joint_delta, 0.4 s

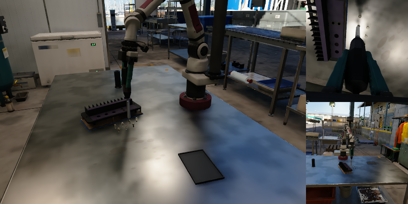R joints -15 16 110 -12 50 -18, 388 107 194, 19 6 -98, -33 94 0, 33. Camera 518 965 480, -25 -88 -40, -96 29 -2

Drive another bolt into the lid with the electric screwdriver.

R501507505513490471467
